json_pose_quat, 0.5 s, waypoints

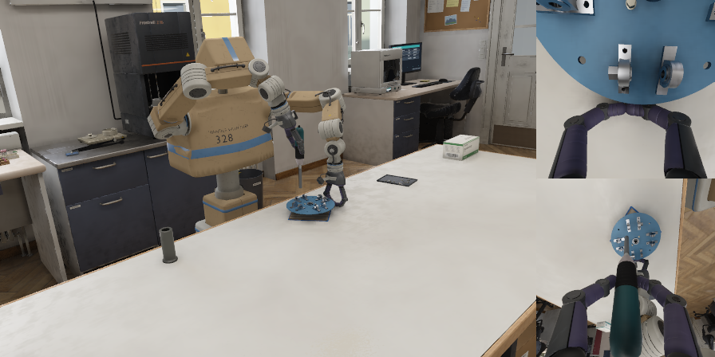R 453 17 266, 11 37 -92, -94 35 3, 24, tips 0 -19 145, 0 21 146. L 458 190 1, 0 -1 -100, -100 5 0, 0, tips 0 7 129, 0 -6 130. Base. Camera 1539 -983 643, -75 59 -31, 63 77 -7
{"right": {"position": [0.453, 0.017, 0.266], "rotation": [0.152, -0.558, 0.807, 0.125], "gripper": 0.024, "thumb": [0.000, -0.019, 0.145], "index": [0.000, 0.021, 0.146]}, "left": {"position": [0.458, 0.190, 0.001], "rotation": [0.003, 0.691, -0.723, 0.002], "gripper": 0.000, "thumb": [0.000, 0.007, 0.129], "index": [0.000, -0.006, 0.130]}, "base": [0.000, 0.000, 0.000]}

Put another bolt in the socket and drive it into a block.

{"right": {"position": [0.453, 0.016, 0.267], "rotation": [0.154, -0.562, 0.803, 0.126], "gripper": 0.010, "thumb": [0.000, 0.009, 0.131], "index": [0.000, -0.018, 0.123]}, "left": {"position": [0.459, 0.190, 0.012], "rotation": [0.003, 0.691, -0.723, 0.007], "thumb": [0.000, 0.006, 0.128], "index": [0.000, -0.003, 0.127]}}
